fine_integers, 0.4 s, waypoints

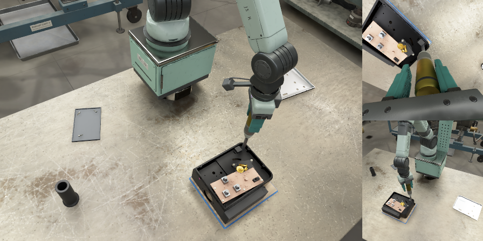R 428 -17 233, 2 10 -99, -79 61 5, 47. Camera 662 -489 829, -46 40 -80, 57 82 8
42761,-1747,23322,-13476,27643,1274,4668

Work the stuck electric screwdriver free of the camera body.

43369,-1802,23314,-16917,25912,1496,4623
